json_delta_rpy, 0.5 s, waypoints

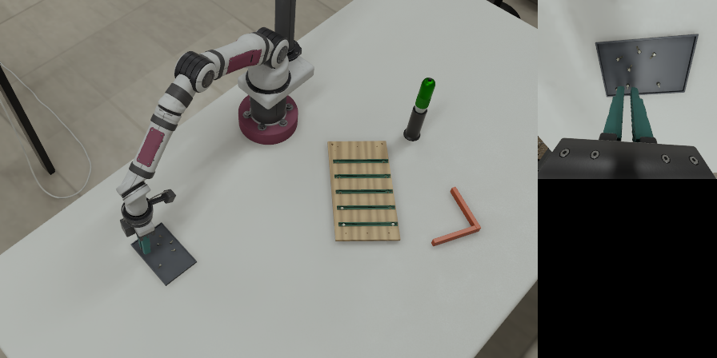R 83 -511 32, -1 -8 -100, 98 -22 0, 10. Camera 769 -769 1345, -39 39 -83, 71 71 0

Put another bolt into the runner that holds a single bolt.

{"arm": {"position": {"x": 2.8, "y": 11.3, "z": -14.0}, "rotation": {"roll": 0.1, "pitch": -0.2, "yaw": -0.1}}}
